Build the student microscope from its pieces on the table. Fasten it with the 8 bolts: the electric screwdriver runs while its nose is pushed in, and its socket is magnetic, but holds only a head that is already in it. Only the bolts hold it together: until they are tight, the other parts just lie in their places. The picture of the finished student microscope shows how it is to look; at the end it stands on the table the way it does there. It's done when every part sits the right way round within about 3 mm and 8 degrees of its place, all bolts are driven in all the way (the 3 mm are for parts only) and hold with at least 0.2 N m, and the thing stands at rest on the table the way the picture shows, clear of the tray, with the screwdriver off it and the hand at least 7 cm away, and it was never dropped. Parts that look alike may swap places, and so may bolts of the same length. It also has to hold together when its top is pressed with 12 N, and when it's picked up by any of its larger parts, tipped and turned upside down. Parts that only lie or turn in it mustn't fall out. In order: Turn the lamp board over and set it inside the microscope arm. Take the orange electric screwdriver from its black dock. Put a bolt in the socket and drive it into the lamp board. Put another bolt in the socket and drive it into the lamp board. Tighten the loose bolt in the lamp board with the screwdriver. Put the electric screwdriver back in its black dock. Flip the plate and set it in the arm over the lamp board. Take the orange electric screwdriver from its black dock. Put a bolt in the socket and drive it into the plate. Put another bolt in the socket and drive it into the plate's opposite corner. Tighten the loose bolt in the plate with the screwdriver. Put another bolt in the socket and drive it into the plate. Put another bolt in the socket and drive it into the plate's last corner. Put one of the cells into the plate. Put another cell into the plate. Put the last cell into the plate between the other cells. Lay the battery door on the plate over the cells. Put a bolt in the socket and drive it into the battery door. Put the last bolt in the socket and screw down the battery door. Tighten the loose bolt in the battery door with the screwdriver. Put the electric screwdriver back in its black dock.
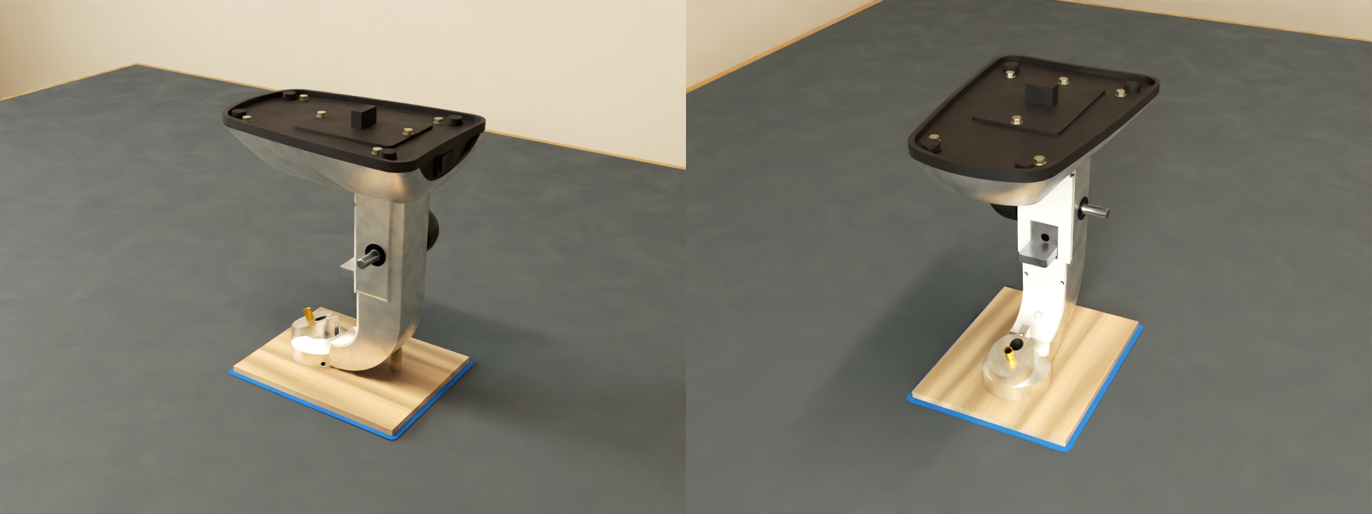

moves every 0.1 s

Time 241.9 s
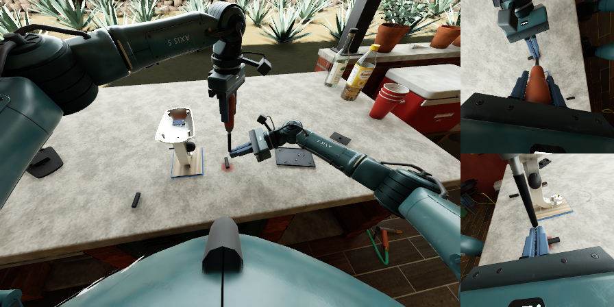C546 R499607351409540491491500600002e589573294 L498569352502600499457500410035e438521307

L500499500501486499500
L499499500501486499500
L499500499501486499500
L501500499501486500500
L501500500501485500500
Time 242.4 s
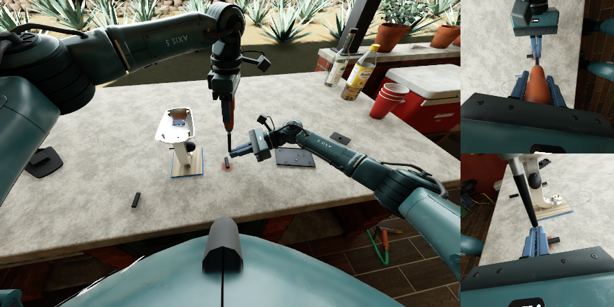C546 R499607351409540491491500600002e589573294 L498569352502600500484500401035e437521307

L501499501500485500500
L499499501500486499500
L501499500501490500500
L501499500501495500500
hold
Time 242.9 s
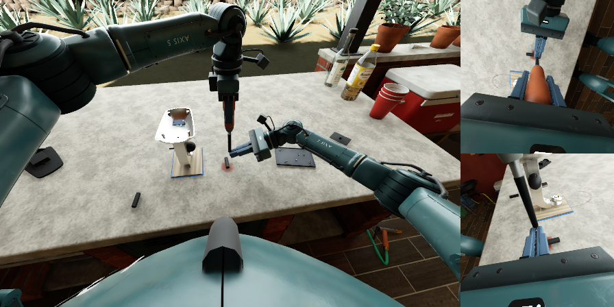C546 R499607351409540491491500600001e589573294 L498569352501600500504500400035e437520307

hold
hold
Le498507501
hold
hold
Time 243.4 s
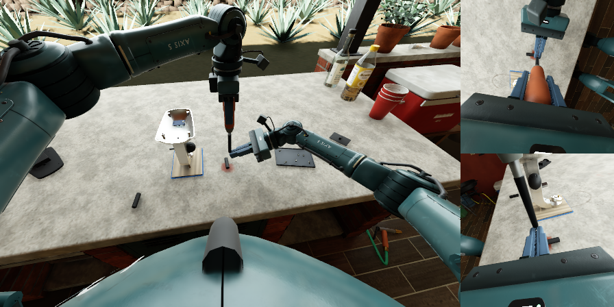C546 R499607351409540491491500600001e589574294 L498570352501600500504500400035e437523307

hold
hold
hold
hold
hold
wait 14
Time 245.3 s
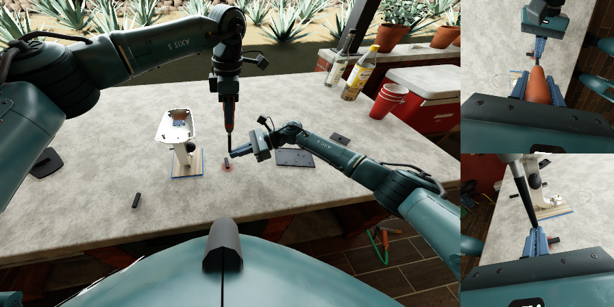C546 R499607351409540491491500600001e589574294 L498570352501600500504500400035e437523307

hold
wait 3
R500500500500500500514
R500500500500500500508
hold
hold
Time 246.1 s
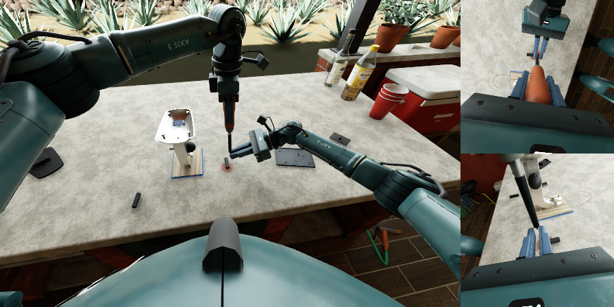C546 R499607351409540491491500600009e589574294 L498570352502600501504501400035e437523307

R500500500
R501500500 L500498500
R503500500 L500496500
R508499500500500499500 L500492500
R513498499500500498500 L498486500
R520494498501500496500 L494478501
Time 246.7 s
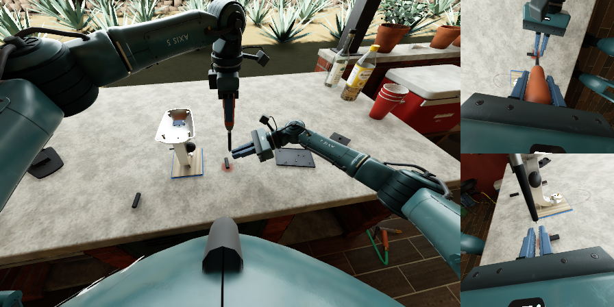C546 R501607351409540491491500600009e591573293 L498568352502600500504500400035e437521307

R526488496501500492500 L490470503500499500500
R534481493501500488500 L484463505500498500500
R538476490501500484500 L479459505501498500500
R541472488501500481500 L473458507501498500500
R541470486501499479500 L469460509500498500500
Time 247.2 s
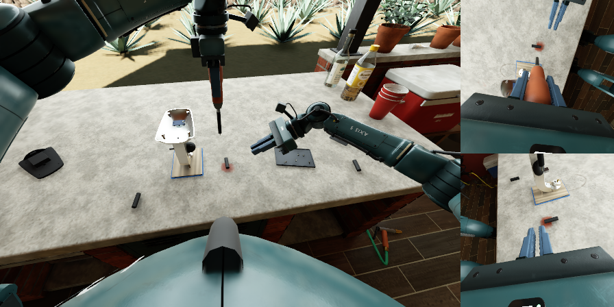C546 R519597348421561493491500600009e606560290 L488548355502600501507501400035e434513305

R540470486502499478500 L465467510500497500500
R541470486502500477500 L461474512500497500500e486485492
R540469486501500477500 L458483513500497500500
R542467486501500478500 L455490516500497500500
R542466486501499478500 L455496516
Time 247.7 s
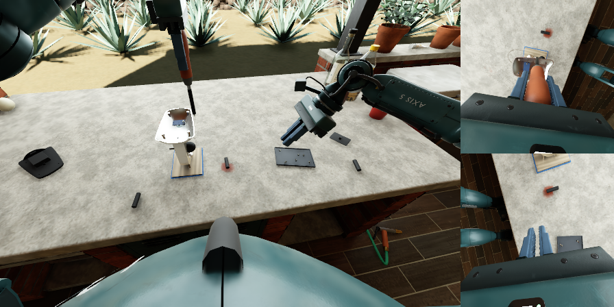C546 R540581341451587496491500600009e615543286 L468537361502600501512501401035e427507302

R542466485502499477500 L457500514500498500500
R540466485502499477500 L464503511500498500500
R539466486501500478500 L471504507501498500500
R536469488500500481500 L481504504
R530474489501500484500 L489504502
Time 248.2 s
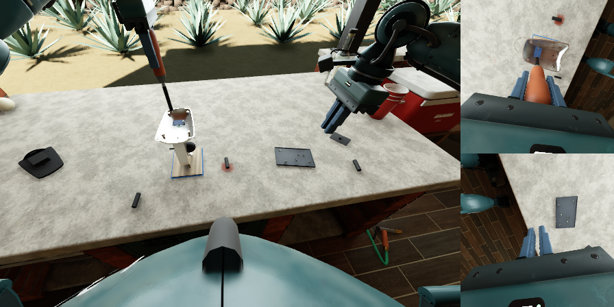C546 R559565334484599499491499600009e619531283 L451538366502600502515501401035e420508300

R523481492501499487500e501486497
R515488495500500491500 Le502497499
R508493498 L500499500
R503497499
hold
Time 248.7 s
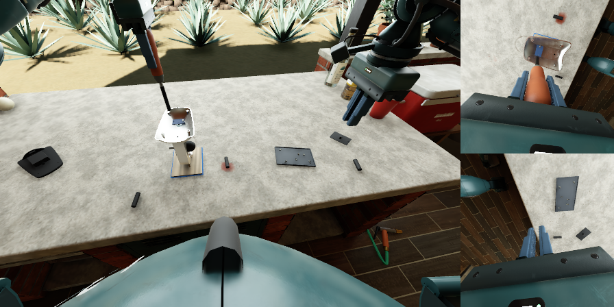C546 R568557331500600500491500600009e619526282 L450538366502600502515502401035e420507300

hold
R500500500
hold
hold
hold
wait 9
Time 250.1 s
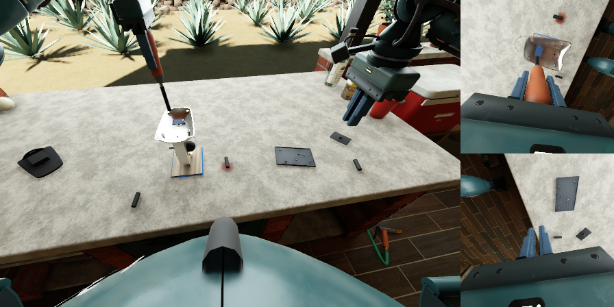C546 R568557331500600500491500600009e619526282 L450538366502600502515502401035e420507300

hold
hold
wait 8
L500500500
L501502499
L501505501499500500500
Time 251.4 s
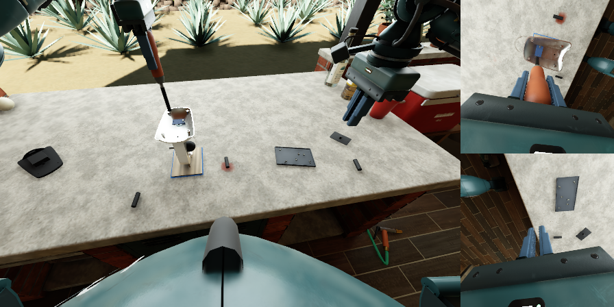C546 R568557331500600500491500600009e619526282 L450539366502600502515502401035e420507300

L500505501
L500505501
L501504499
L501505499
L500505499
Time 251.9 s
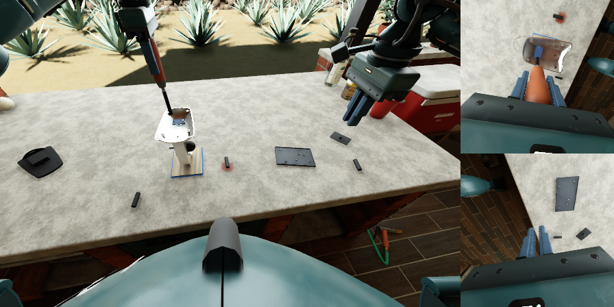C546 R568557331500600500491500600009e619526282 L450542366502600501515501401035e419509300

L500505500
L500505499
L501505499
L501504500
L501503500
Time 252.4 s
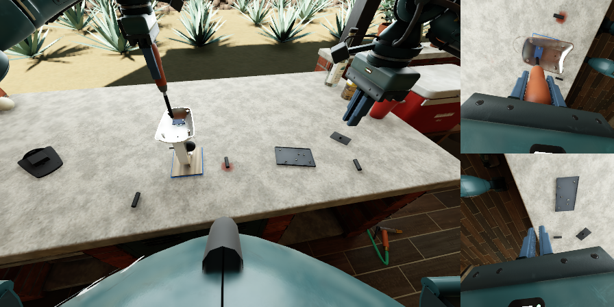C546 R568557331500600500491500600009e619526282 L450545366502600501515501401035e418510300

L500502500
L500502500
L500502500
hold
L500501500
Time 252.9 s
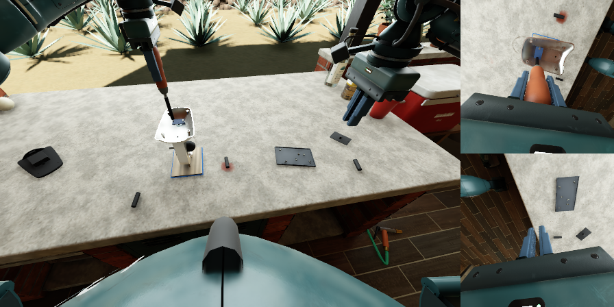C546 R568557331500600500491500600009e619526282 L450546366502600501515501401035e417511300

L500501500
L500501500
L500499500
hold
hold
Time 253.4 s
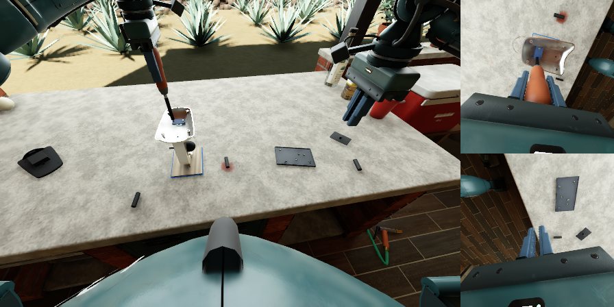C546 R568557331500600500491500600009e619526282 L450547366502600501515501401035e417511301

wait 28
L500500499
hold
L501501499
hold
L501500499
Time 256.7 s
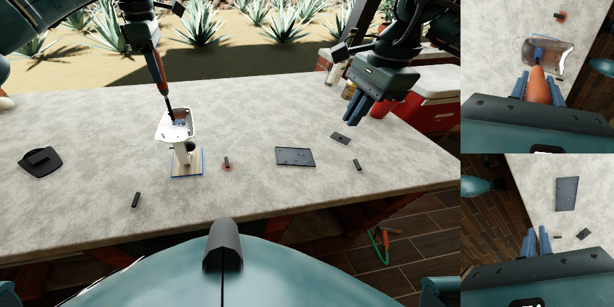C546 R568557331500600500491500600009e619526282 L450547366502600501515501401035e417511300

L501500500
hold
L500501501
L500501500500500500500
hold
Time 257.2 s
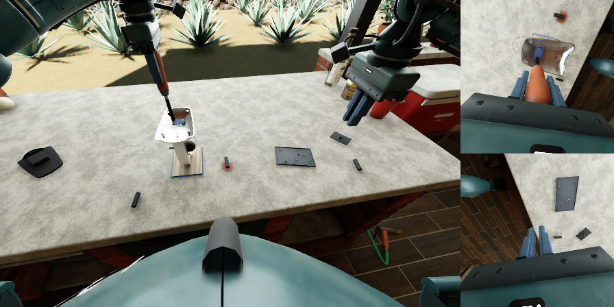C546 R568557331500600500491500600009e619526282 L451548366502600501515501401035e417512301

L500500499
L500501499
L501500499
L501500500499500500500
L501500501
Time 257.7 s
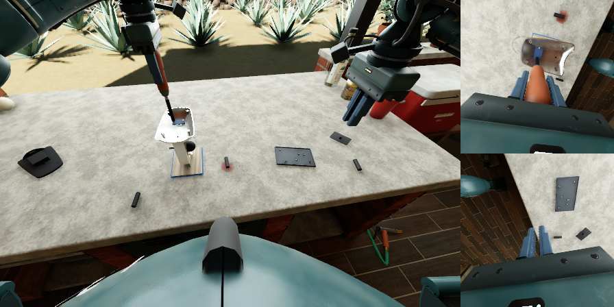C546 R568557331500600500491500600009e619526282 L451548366502600501515501401035e417512301

hold
hold
L500500500
hold
hold
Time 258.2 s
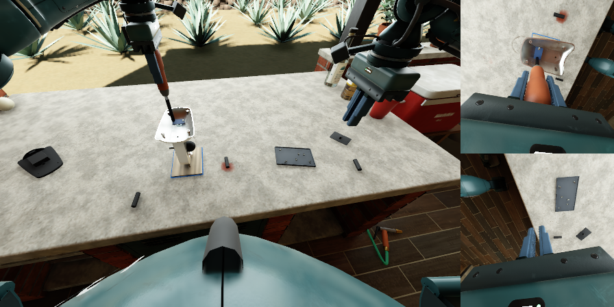C546 R568557331500600500491500600009e619526282 L451548366502600501515500401035e418512301

hold
hold
hold
hold
hold
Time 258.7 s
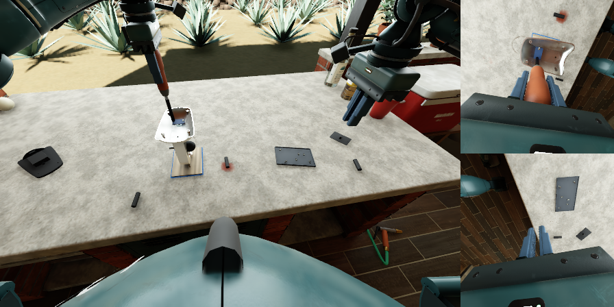C546 R568557331500600500491500600009e619526282 L451548366502600501515500401035e418512301

hold
Le500509503
hold
hold
hold
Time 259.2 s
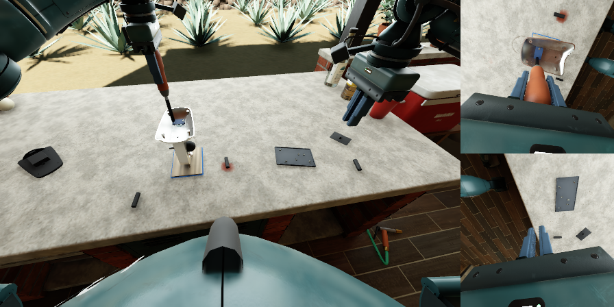C546 R568557331500600500491500600009e619527282 L451548366502600500515500401035e418514301

hold
hold
hold
hold
hold
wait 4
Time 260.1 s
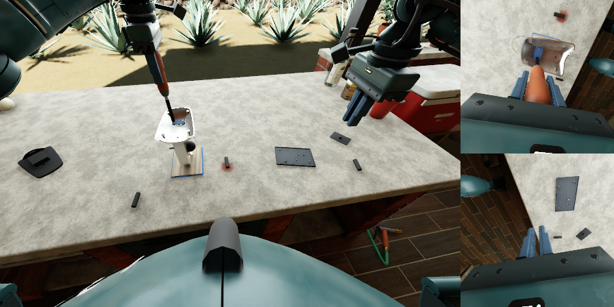C546 R568557331500600500491500600009e619527282 L451548366501600501515500401035e418514301

hold
hold
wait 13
L500500500
L500502500
L500504500
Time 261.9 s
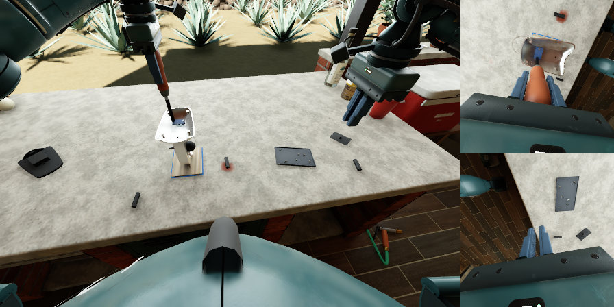C546 R568557331500600500491500600009e619527282 L451548366502600501515500401035e418514302

L501505500
hold
hold
L500504500
hold
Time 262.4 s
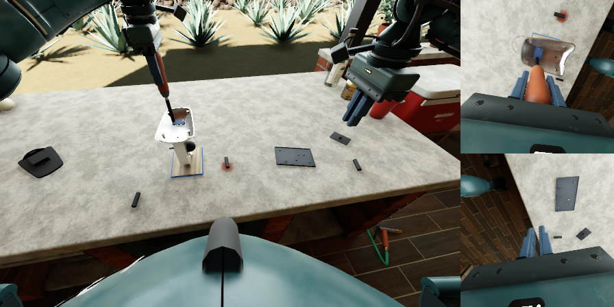C546 R568557331500600500491500600009e619527282 L451549366501600501515501401035e417514302

hold
hold
L501505500
hold
L500504501
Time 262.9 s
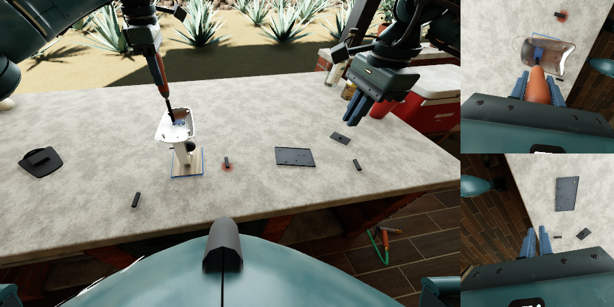C546 R568557331500600500491500600009e619527282 L451549366501600501515501401035e417515302

hold
hold
L501504500
hold
hold
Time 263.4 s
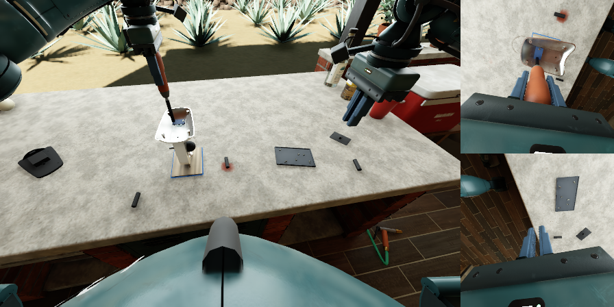C546 R568557331500600500491500600009e619527282 L451549366501600501515501401035e417515302

L500504500
hold
L500505500
hold
hold
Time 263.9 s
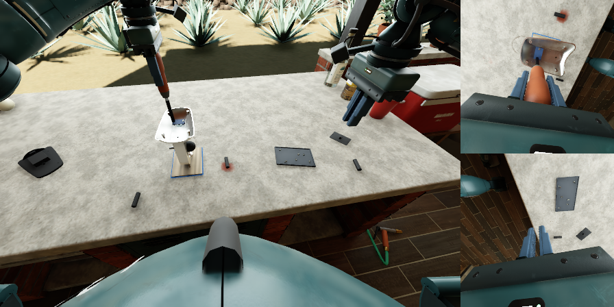C546 R568557331500600500491500600009e619527282 L451549366501600501515501401035e417515302

hold
hold
hold
hold
hold
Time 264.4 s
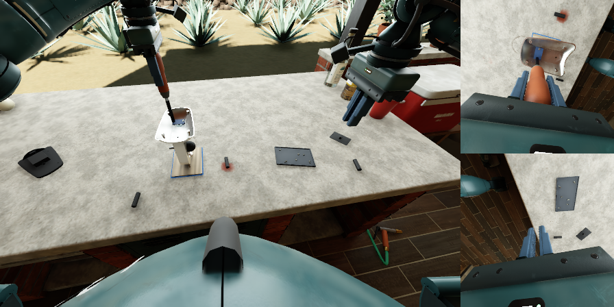C546 R568557331500600500491500600009e619527282 L451549366501600501515501401035e417515302

hold
hold
L500504501
hold
hold
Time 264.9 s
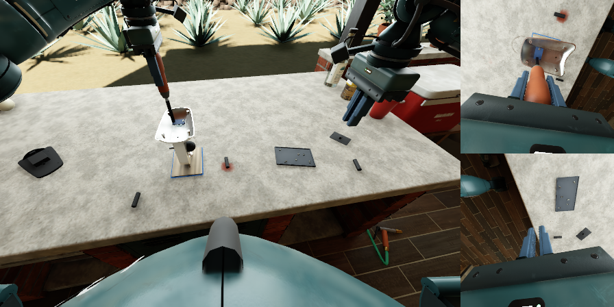C546 R568557331500600500491500600009e619527282 L451550367502600501515500401035e417515302

L501504500
hold
hold
L500504500
hold
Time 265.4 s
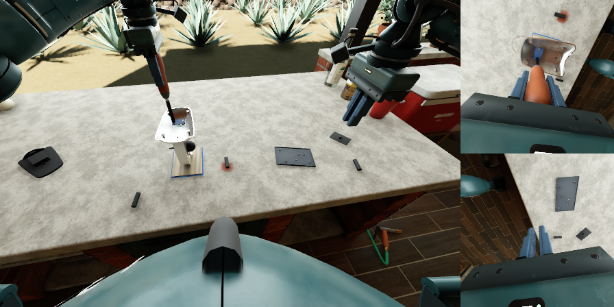C546 R568557331500600500491500600009e619527282 L451550366501600501515501401034e417515302

L500505500
hold
hold
hold
hold
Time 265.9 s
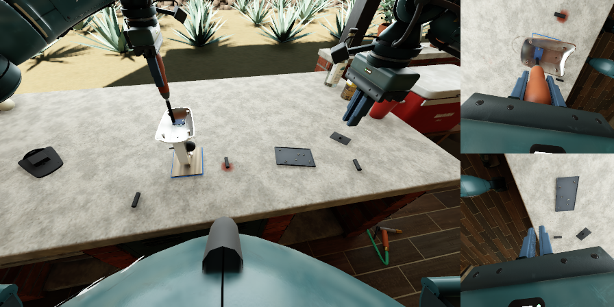C546 R568557331500600500491500600009e619527282 L451550366501600501515501401034e417515302

hold
hold
hold
hold
hold
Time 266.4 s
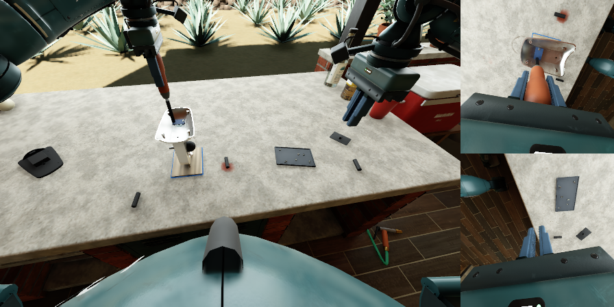C546 R568557331500600500491500600009e619527282 L451550366501600501515501401034e417515302

hold
hold
hold
hold
hold
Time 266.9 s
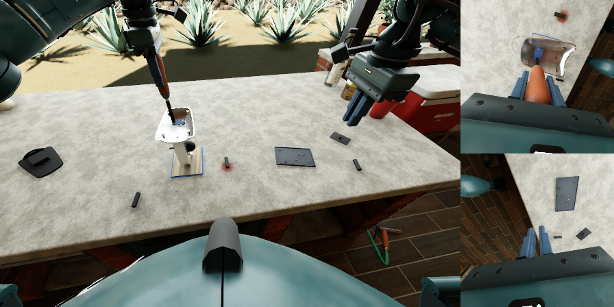C546 R568557331500600500491500600009e619527282 L451550366501600501515501401034e417515302

Le500511502
hold
hold
hold
hold
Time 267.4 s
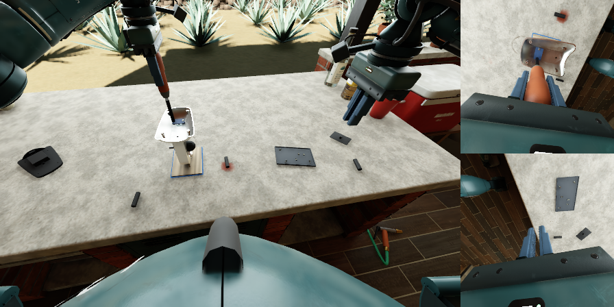C546 R568557331500600500491500600009e619526282 L451549366502600501515501401034e417517302

hold
hold
hold
hold
hold
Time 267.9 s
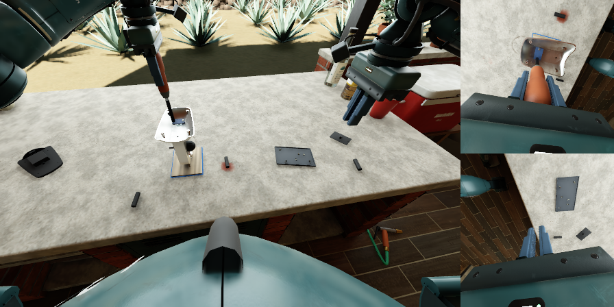C546 R568557331500600500491500600009e619526282 L451549366502600501515501401034e417517302

hold
L500503501
L500499501
L499493501
L500485501
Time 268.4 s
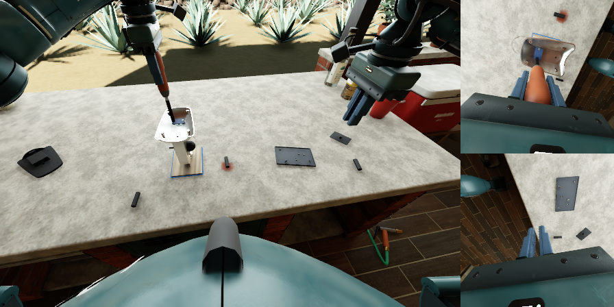C546 R568557331500600500491500600009e619526282 L451549366502600500515500401034e418516302

L502473500
L506469500e514478498
L510475502
L513483503
L515494503
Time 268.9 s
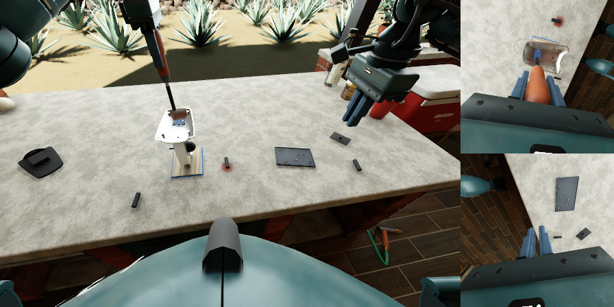C546 R568557331500600500491500600009e619527282 L454538367502600500515500401034e426509302

L513501503
L509505502
L504506500
hold
hold
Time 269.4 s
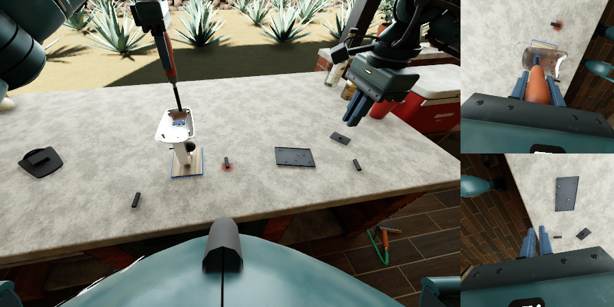C546 R568557331500600500491500600009e619527282 L458539368502600500515500401034e429510303

hold
hold
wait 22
L501501500
L501503500
L501505499
